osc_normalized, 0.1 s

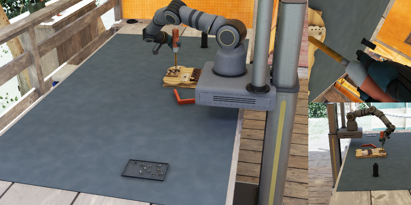R 330 -388 152, -92 -8 -38, 13 -99 -11, 0, tips 57 79 66, 18 26 69, 4 20 58. Base. Camera -47 1532 831, 25 -85 -46, -97 -26 -4

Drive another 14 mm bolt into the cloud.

[0.000, 0.000, 0.000, 0.000, 0.000, 0.000, 1.00, 0.000, 0.000, 0.000, 0.000, 0.000, 0.000, 0.000, 0.000, 0.000, 0.000, 0.000, 0.000]
